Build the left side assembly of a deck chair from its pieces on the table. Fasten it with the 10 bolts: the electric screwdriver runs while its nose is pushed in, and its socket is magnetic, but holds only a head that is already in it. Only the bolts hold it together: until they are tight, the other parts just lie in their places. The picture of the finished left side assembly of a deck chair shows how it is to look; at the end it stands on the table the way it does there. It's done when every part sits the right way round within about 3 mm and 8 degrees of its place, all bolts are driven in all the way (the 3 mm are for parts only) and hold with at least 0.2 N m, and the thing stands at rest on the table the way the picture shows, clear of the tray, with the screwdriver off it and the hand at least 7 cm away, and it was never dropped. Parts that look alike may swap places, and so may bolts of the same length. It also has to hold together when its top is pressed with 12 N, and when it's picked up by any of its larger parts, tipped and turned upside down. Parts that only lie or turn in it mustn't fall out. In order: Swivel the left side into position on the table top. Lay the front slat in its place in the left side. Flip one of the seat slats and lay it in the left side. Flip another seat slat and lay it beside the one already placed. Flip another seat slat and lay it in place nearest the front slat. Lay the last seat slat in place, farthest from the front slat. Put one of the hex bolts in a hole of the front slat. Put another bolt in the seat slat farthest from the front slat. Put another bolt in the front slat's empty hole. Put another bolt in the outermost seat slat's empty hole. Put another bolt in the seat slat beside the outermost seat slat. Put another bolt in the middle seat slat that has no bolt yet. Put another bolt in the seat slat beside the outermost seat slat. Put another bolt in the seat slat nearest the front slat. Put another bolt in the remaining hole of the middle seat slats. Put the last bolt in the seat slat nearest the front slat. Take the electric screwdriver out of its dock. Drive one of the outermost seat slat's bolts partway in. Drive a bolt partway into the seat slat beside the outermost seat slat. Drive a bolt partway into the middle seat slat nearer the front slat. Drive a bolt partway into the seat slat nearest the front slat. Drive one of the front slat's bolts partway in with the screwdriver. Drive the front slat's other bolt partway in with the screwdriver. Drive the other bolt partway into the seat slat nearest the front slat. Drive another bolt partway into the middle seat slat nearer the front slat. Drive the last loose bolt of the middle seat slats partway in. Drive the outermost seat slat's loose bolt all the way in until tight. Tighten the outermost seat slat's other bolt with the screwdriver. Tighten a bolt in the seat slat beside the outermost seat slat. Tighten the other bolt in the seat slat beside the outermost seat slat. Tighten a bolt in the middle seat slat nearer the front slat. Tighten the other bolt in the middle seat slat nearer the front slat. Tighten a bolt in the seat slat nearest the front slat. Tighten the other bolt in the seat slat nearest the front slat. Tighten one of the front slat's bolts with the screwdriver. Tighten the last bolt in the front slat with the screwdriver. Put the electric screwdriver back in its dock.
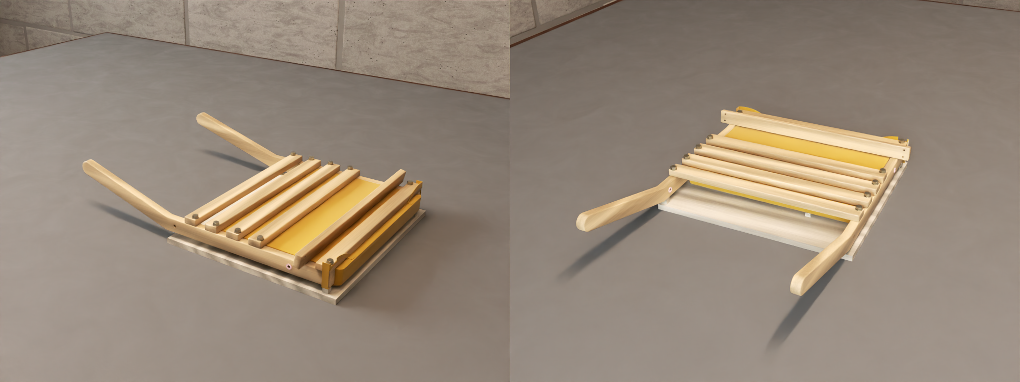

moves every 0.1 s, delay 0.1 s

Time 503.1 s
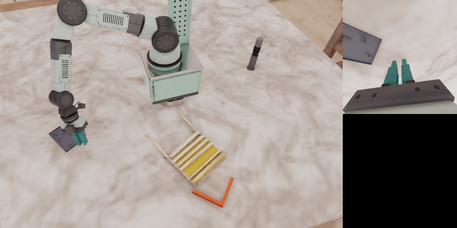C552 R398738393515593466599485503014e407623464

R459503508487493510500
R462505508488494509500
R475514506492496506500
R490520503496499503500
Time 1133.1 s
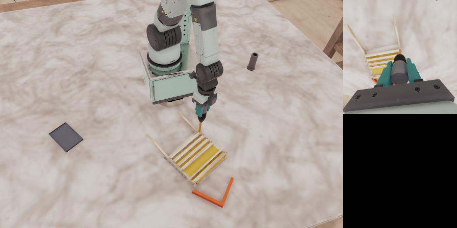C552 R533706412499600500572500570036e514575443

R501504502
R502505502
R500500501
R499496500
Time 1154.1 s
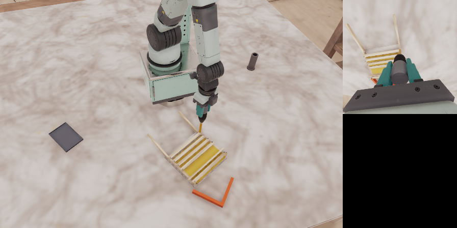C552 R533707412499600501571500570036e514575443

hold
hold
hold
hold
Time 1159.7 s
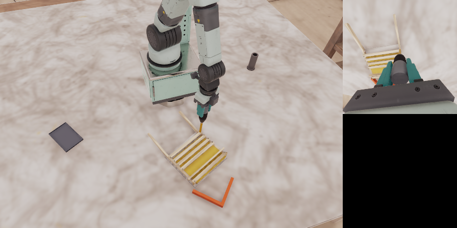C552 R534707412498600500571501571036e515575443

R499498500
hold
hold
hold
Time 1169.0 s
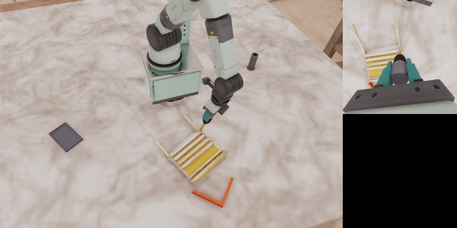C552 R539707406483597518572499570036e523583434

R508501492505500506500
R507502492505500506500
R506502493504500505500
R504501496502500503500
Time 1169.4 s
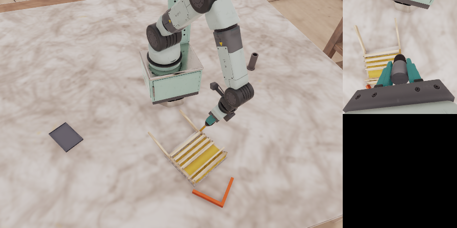C552 R542708403475593527572499570036e528589428

R501498499
R499493500498499499500
R498489501497500497500
R496489504493500493500
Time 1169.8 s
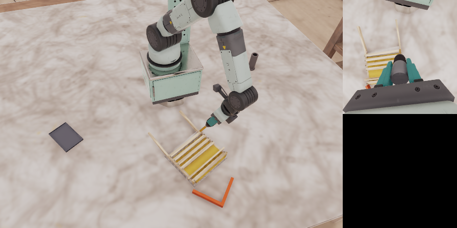C552 R543707402474593527572500570036e528588429

R495490506490500490500
R494491506489501489500
R494493505489501489500
R495494506489500490500
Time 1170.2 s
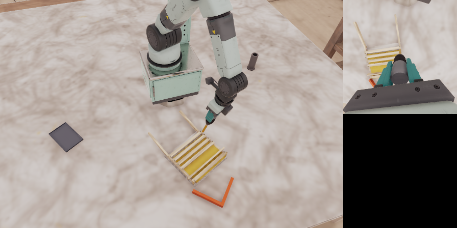C552 R541703404487598515572499569036e521581436

R496495506490500491500
R498497503494501495500
hold
R500499500500500500500
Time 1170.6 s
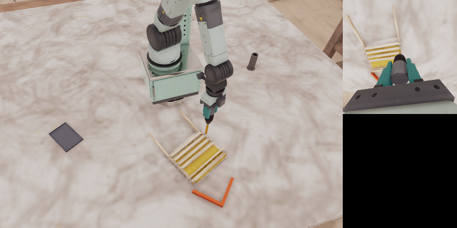C552 R539702406499600501573500569036e515575443

hold
hold
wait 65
R498501502
R496505504
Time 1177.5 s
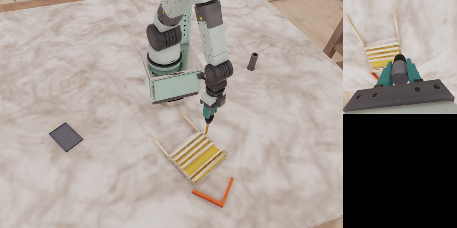C552 R539702406499600501572500569036e515575443

R496507504
R498506503
R499505502
R500504501
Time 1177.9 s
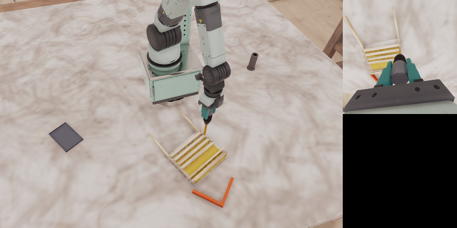C552 R538705408499600501572500569036e515576442

hold
R500500500
R501503501
R502506502
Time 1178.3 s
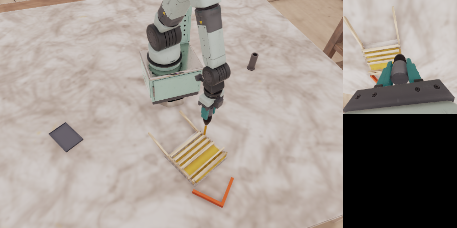C552 R538706408499600501572500569036e516576441

R501504501
R499499500
R499498499
R499497500
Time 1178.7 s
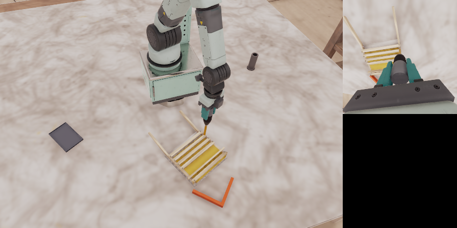C552 R538706408499600501572500569036e516576441

hold
hold
hold
hold
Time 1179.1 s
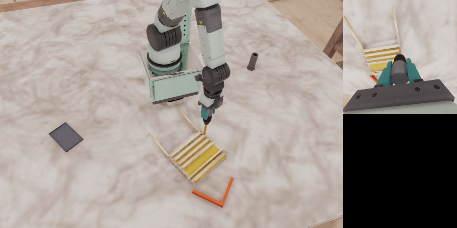C552 R538706408499600501572500569036e516576441

hold
hold
hold
hold
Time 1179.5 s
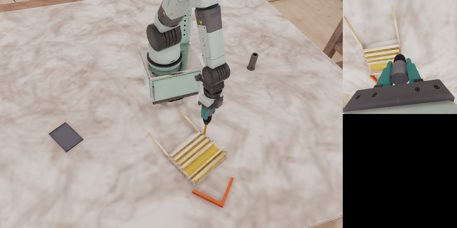C552 R538706408499600501572500569036e516576441

hold
hold
hold
R501499500
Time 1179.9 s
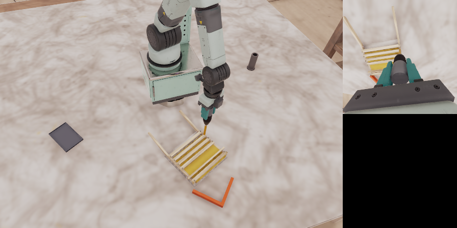C552 R538706408499600501572500569036e516576441

R501501501
R502505502
R502506502
R500501501
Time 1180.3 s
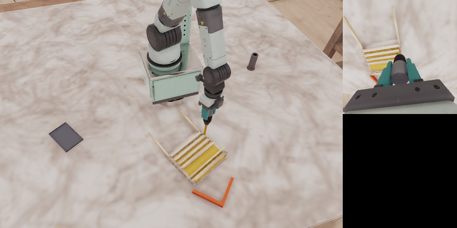C552 R538707408498600500573501569036e517577441

R499496500
hold
R500500500
R502504501
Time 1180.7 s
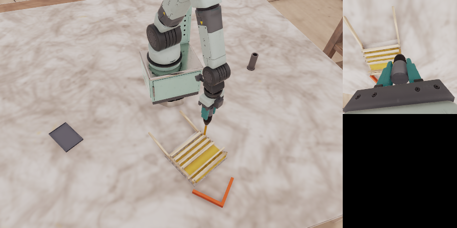C552 R538706408499600500572500569036e516576441

R502506502
R500500501
R499496500
R499498500501500499500
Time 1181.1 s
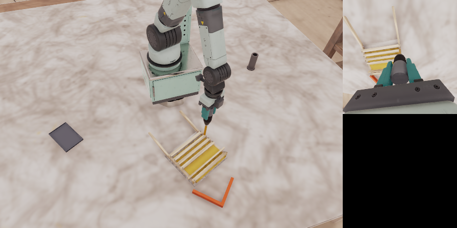C552 R538706408499600500572501569036e517577441

R500500500
R501504502
R502505502
R500501501
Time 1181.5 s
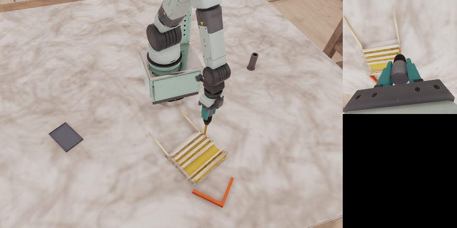C552 R538707408499600500573501569036e517577441

R499497500
R499498500
R500500500
R501504502
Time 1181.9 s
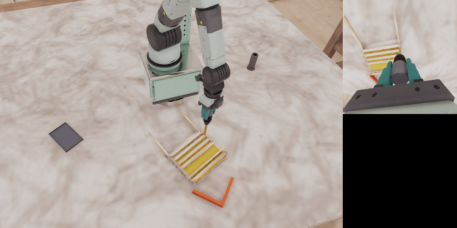C552 R538706408500600500572500569036e516576441

R501506502
R500500500
R498496499
R498498499
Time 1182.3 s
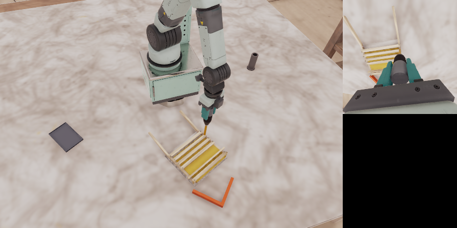C552 R538706408499600501572500569036e517577441

R500500500
R502504501
R502505501
R500500500
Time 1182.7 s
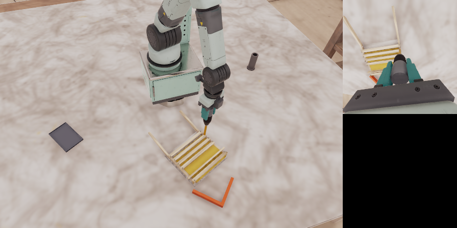C552 R538707408499600501573500569036e517577441

R499496499
hold
R500500500
R502503501
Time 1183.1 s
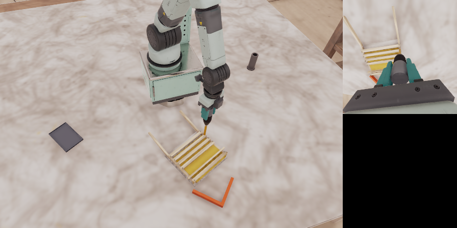C552 R538706408500600501572500569036e516577441

R502505502
R500501500
R498497499
R498497499
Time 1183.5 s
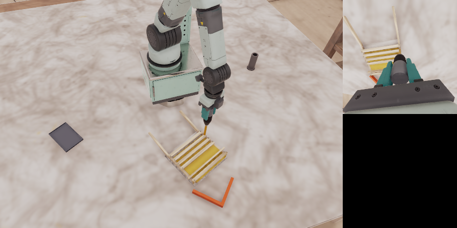C552 R538707408499600501572500569036e517577441

R500500500
R502504501
R502506502
R500500500
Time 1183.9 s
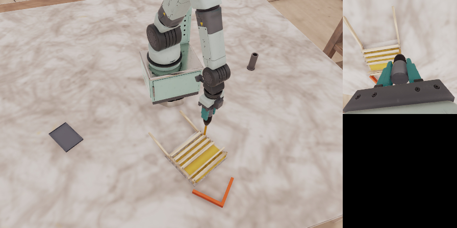C552 R538707408499600501573500569036e517577440

R498496499
R498497499
hold
hold
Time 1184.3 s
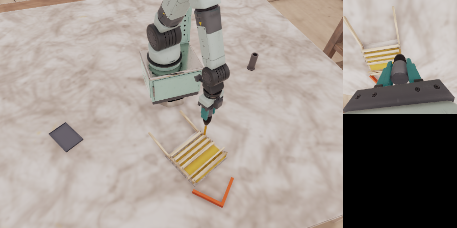C552 R538706408500600501572499569036e516577441

hold
hold
hold
hold
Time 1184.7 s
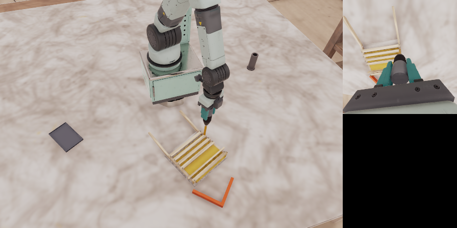C552 R538706408500600501572499569036e516577441

hold
R501499500
R502499501
R502502502
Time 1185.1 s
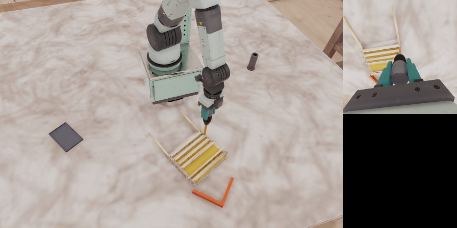C552 R538706408499600501572500569036e516577441

R502506502
R501503501
R500497500
R500497499
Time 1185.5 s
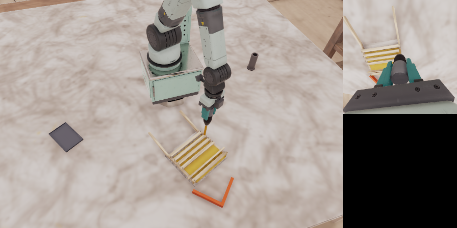C552 R539706408499600501572501569036e517577441

R500500500
R501503501
R502506503
R501503502
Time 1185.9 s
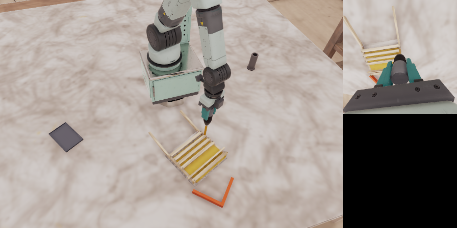C552 R539707408499600500573500569036e517577441

R499497500
R499497499
hold
R501503501
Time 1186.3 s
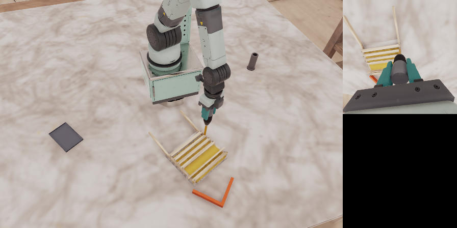C552 R539706408499600501572500569036e516577441

R502506502
R501503502
R499498500
R498497500
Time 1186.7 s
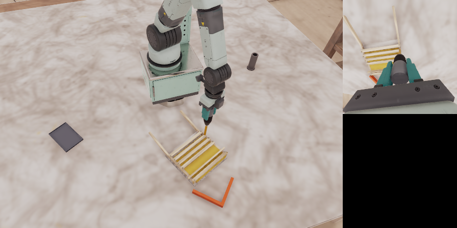C552 R539707408499600500572500569036e517577441

R499500500
R501503502
R502506503
R500503501
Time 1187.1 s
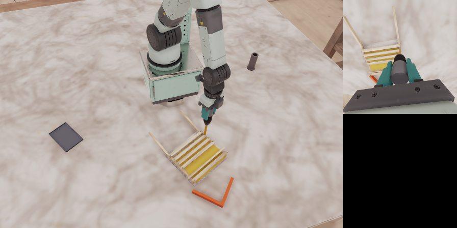C552 R539707408499600500573501569036e517577441

R498497498
R498497498
hold
hold
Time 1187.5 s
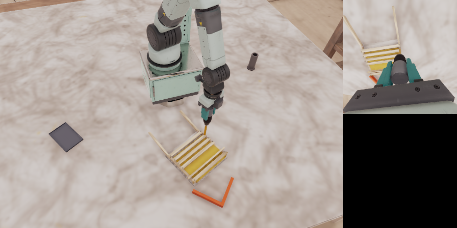C552 R538707408500600501572499569036e516577440

hold
hold
hold
hold
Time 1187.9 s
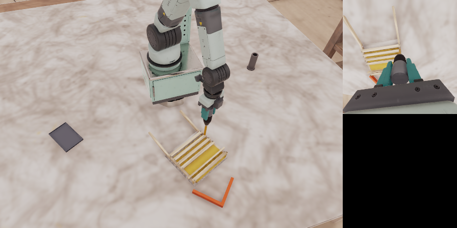C552 R538707408500600501572499569036e516577440

hold
hold
R501499501
R502501501
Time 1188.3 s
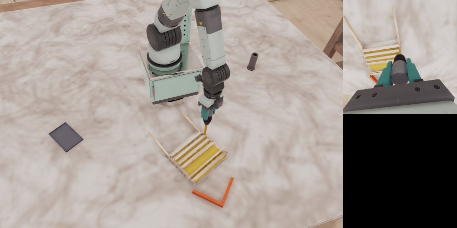C552 R538707408500600501572499569036e516577441

R503505502
hold
R499499500
R498496498
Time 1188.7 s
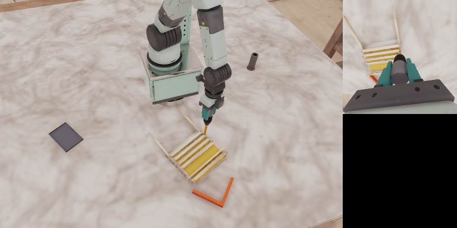C552 R539707408499600500572501569036e517577441

hold
hold
hold
hold
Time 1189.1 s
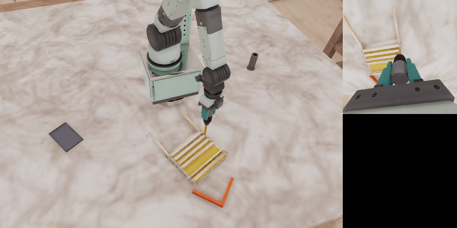C552 R538707408500600501572500569036e516577440

hold
hold
hold
hold
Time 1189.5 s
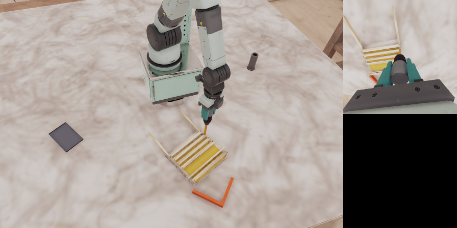C552 R538707408500600501572500569036e516577441

hold
R501499501
R503503502
R503505502
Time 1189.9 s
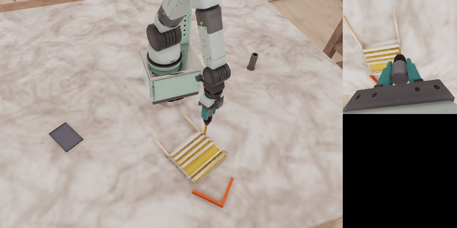C552 R539707408499600501573500569036e516577441

R501502500
R499497498
R499497498
hold
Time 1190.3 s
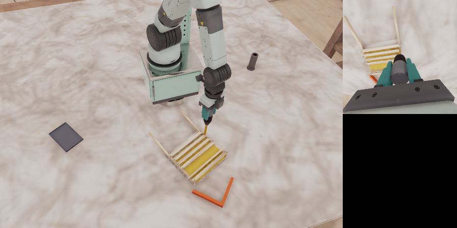C552 R539707408499600501572499569036e516577440

hold
hold
hold
hold
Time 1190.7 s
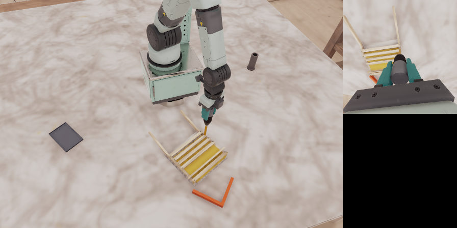C552 R539707408499600501572499569036e516577440

hold
hold
R500499500
R501499501
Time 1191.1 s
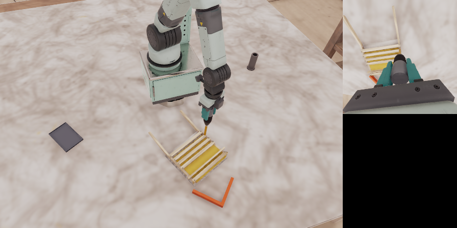C552 R539707408499600501572500569036e516577440

R502502502
R503505503
R501503502
R499498499
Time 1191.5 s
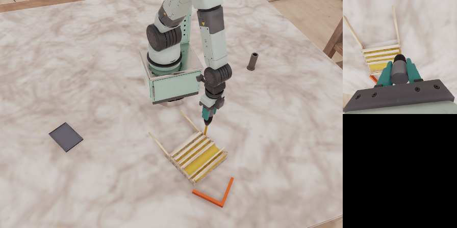C552 R539707408498600500572501569036e518577441

R498497499
hold
hold
hold
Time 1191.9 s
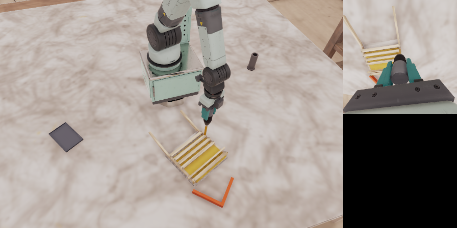C552 R539707408500600501572500569036e516577441

hold
hold
hold
hold
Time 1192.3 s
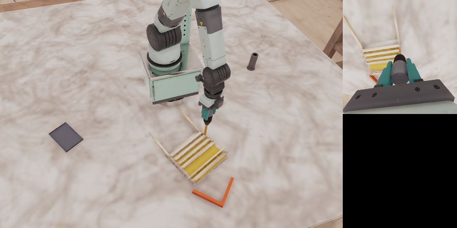C552 R539707408500600501572500569036e516577441

hold
R501499500
R502501501
R503505503
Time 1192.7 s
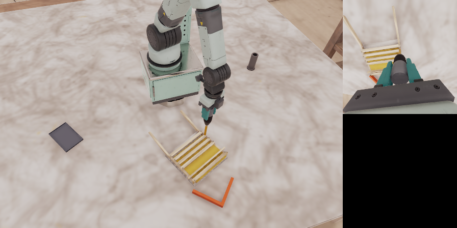C552 R539707408499600501573500569036e516577441

R502504502
R499498500
R498496499
hold
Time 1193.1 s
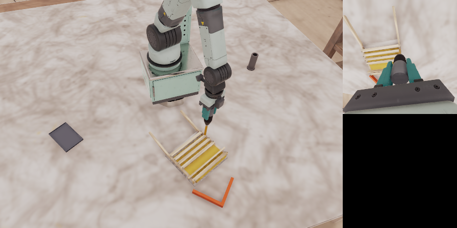C552 R539707408499600501572500569036e517577441

hold
R500498500
hold
hold
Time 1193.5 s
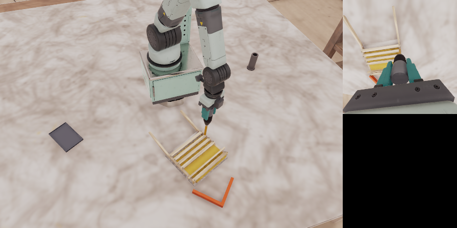C552 R539707408500600501572500569036e516577441

hold
hold
hold
hold
